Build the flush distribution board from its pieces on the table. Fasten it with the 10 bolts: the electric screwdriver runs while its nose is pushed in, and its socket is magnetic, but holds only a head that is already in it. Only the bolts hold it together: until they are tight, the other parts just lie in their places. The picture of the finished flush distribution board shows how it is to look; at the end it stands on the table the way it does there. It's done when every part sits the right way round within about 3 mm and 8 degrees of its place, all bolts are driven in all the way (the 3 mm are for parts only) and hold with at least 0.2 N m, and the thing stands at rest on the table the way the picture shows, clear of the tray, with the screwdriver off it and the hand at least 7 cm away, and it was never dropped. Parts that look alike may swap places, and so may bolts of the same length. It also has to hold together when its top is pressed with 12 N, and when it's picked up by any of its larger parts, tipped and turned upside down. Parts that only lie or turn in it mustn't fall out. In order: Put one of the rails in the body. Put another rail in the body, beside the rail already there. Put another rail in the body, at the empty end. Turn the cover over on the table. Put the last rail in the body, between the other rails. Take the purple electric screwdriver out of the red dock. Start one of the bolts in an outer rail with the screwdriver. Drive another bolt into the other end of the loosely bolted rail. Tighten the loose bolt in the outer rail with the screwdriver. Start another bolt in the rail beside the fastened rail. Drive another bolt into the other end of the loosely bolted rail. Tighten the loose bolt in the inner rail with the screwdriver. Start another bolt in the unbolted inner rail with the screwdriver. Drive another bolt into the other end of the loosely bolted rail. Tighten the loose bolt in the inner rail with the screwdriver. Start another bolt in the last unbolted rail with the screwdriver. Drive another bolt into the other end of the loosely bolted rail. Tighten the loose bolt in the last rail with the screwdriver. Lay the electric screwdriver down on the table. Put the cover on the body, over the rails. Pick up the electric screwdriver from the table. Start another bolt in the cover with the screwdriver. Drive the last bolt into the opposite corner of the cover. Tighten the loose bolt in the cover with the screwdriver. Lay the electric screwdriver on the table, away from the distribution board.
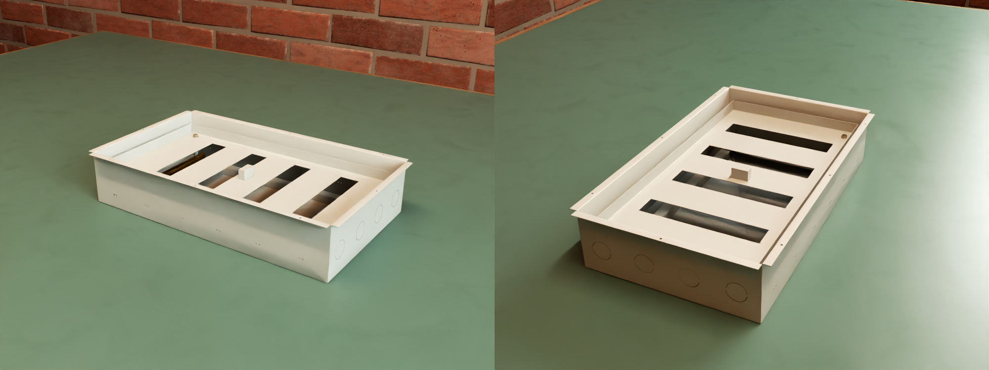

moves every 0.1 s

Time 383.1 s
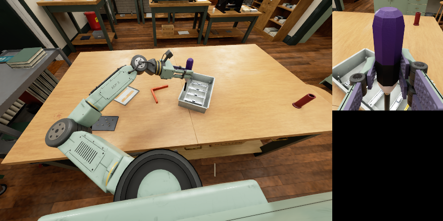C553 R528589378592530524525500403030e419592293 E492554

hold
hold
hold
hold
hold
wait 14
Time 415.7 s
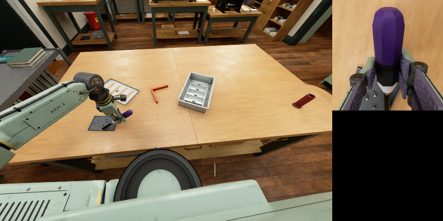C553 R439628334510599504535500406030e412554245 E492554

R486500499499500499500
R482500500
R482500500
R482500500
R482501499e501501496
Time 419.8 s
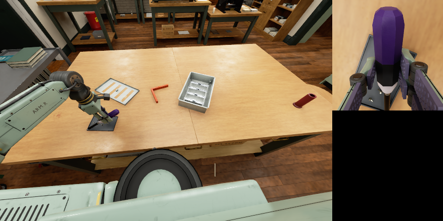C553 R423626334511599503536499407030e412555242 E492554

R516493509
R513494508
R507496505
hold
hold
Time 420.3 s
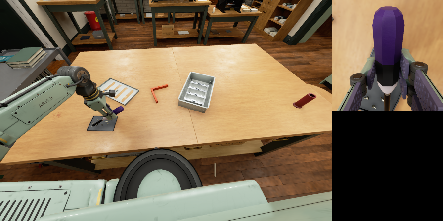C553 R428624337511599504536499407030e412554246 E492554

hold
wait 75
R502496500
R505489501501500499500
R513483503501501498500e502492500
R528482504502502494500
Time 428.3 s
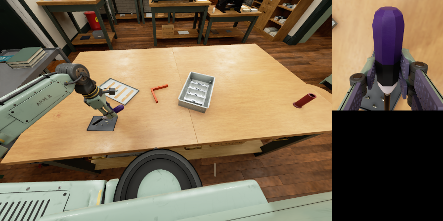C553 R431620338512599505535500406030e412552246 E492554

R540484506503503491500
R546484508504503489500e498504505
R547483509503503489500
R548483509503503489500
R550485509503503489500e498508512
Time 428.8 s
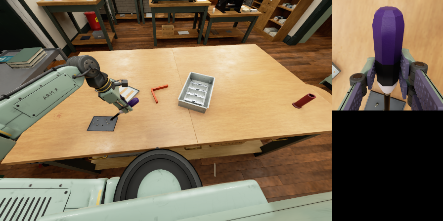C553 R454613342530595509530499405030e411555249 E492554

R549485510504503488500
R548484510504504488500e498509515
R547483510503504488500
R546484509503503488500
R545486509503503488500e498510520
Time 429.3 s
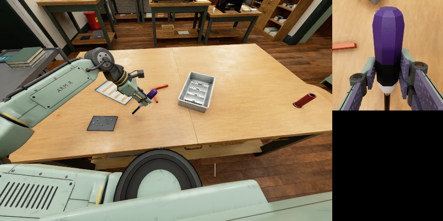C553 R479604347549586512524499403030e410559258 E492554

R545486509503503488500
R543487510503503489500
R544488510503503488500
R544487510503503488500e503512525
R543487510502503489500
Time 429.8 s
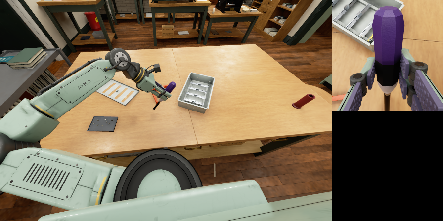C553 R502599352566574512519500402030e411566270 E492554

R543488511502503488500
R541490511502503488500
R541490511502503488500e508516528
R542490511502503488500
R541491511502503488500
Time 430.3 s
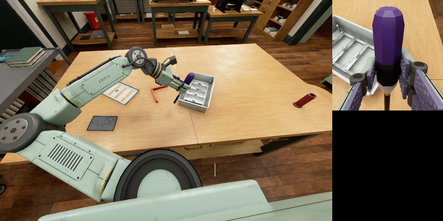C553 R525592357581558509512499401030e415572286 E492554

R540490512502503488500e513516530
R540492513502503488500
R540492513501503489500
R540493512501503489500
R540495512501503488500
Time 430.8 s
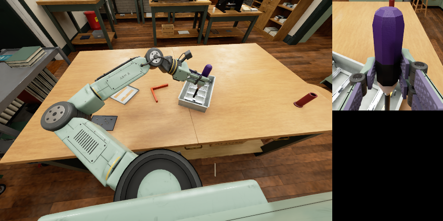C553 R546587364591540505506499400030e423581303 E492554

R537499512501502489500
R529507511501501492500e518521518
R517519507501501495500
R507526503
R502528501500500499500
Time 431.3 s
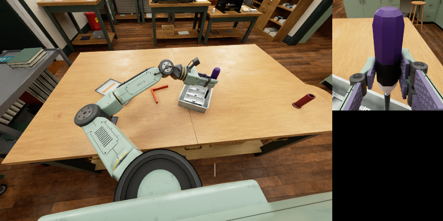C553 R559595368596528502503500400030e431596311 E492554

R501519500e500510498
R500510499
hold
hold
hold
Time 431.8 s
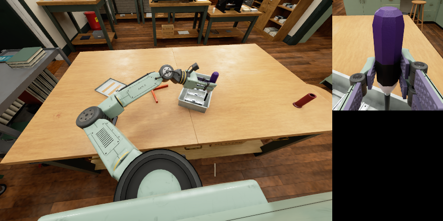C553 R559600368596528503503500400030e431598310 E492554

hold
hold
hold
hold
hold
R500499500
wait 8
R500501500
R500506500
R500511500
R500511500
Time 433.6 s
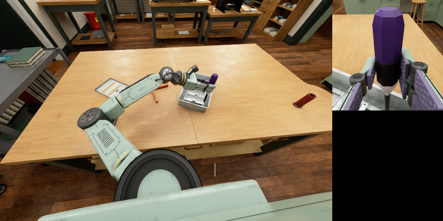C553 R560603368596528503503500400030e431599310 E492554

R500509499
R500505499
R500502499
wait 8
R499500500
R499501500
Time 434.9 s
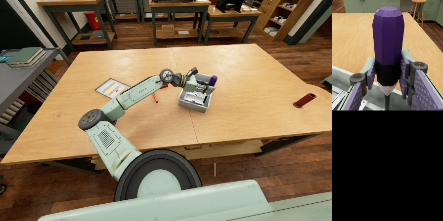C553 R560605368596528503503500400030e431601309 E492554

hold
R500502500
R500502500
R500502500
R499502500
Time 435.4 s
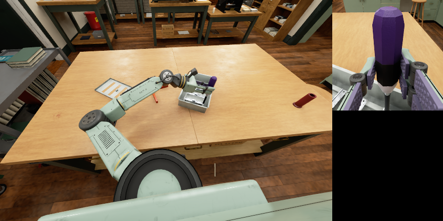C553 R559606368596528503503500400030e432602309 E492554

R500502500
R500502500
R500501500
R499501500
R500499500
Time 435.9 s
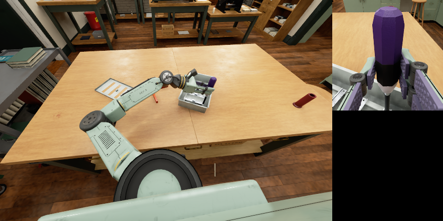C553 R559607368596528503503500400030e432603309 E492554

hold
hold
hold
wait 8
R499501499
R499502498
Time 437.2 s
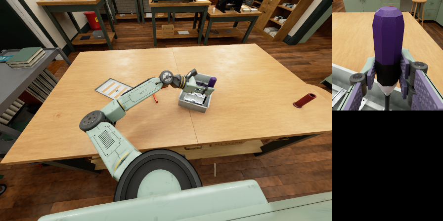C553 R559607368596528503503500400030e432603309 E492554

R500502498
R501501499
R502501500
R501501501
R501501501
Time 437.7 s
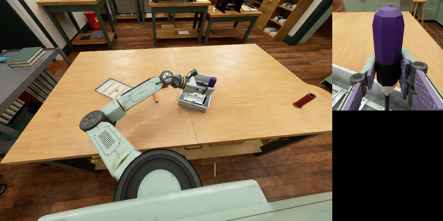C553 R560607368596528503503500400030e432603309 E492554

R500501501
R500501501
R499501501
R499501500
R498501499
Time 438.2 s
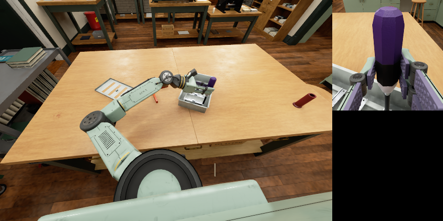C553 R559607368596527503503500400030e432603309 E492554

R499501498
R500501498
R501501499
R502501499
R502501500
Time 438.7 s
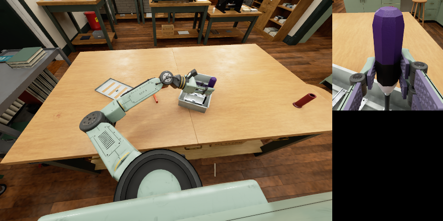C553 R560607368596528503503501400030e432603308 E492554

R502501501
R501501502
R500501502
R500501502
hold
hold
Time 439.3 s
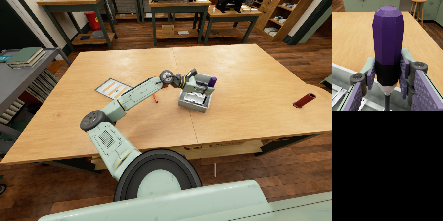C553 R560607368596528502503499400030e432603309 E492554

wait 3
R499501501
hold
R498501501
R498501500
R498501499
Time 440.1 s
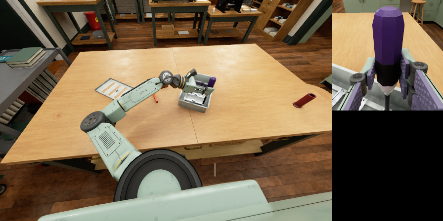C553 R559607368596527502503500400030e432604308 E492554

R499501499
R501501499
R502501499
R502501500
R502501501
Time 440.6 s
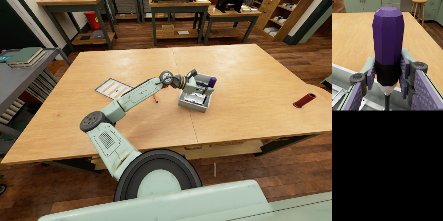C553 R560607368596528503503500400030e432603309 E492554

R502501502
R501501502
hold
R499501501
R499501500
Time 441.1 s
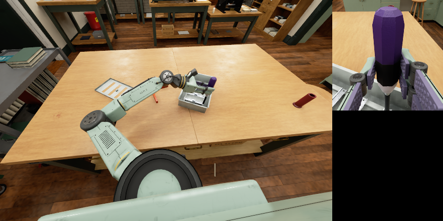C553 R560607368596528502503499400030e432603309 E492554

R499501500
R500501499
R501501499
hold
R501501501
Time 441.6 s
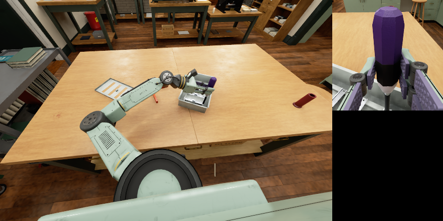C553 R560607368596528503503500400030e432603309 E492554

hold
R500501501
hold
R499501500
R499501498
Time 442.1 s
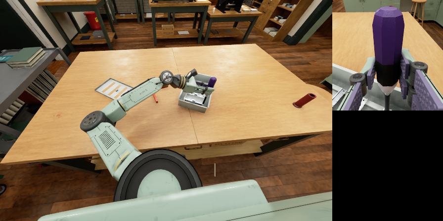C553 R559607368596528503503500400030e432603309 E492554

hold
hold
R500501499
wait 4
R500501500
R500502500
R500504500
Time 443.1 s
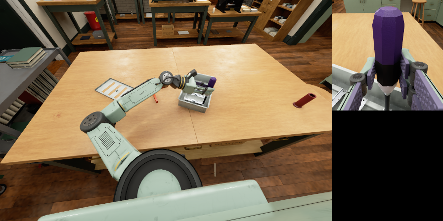C553 R559607368596527503503501400030e432604308 E492554

R500506500
R500506500
R500506500
hold
hold
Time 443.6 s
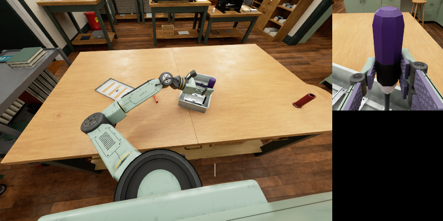C553 R559608368596527503503501400030e432605308 E492554

R501505500
R501506500
hold
hold
hold
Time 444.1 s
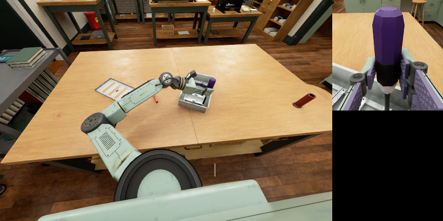C553 R559608368596527503503501400030e432605308 E492554

hold
hold
hold
hold
R500506500
